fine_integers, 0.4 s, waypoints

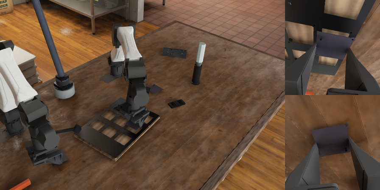R 321 -276 15, 0 0 -100, 96 -27 0, 60. L 429 42 49, 1 -22 -98, 100 10 -1, 60. Camera 1034 -653 883, -51 62 -60, 75 66 4
32147,-27567,1538,-25012,-18969,-23,5987,42898,4249,4935,19954,22050,-2327,5985

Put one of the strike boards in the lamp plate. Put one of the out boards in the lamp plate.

32146,-27571,1556,-25014,-18977,-15,5731,43070,4019,3746,20022,22123,-2279,5729
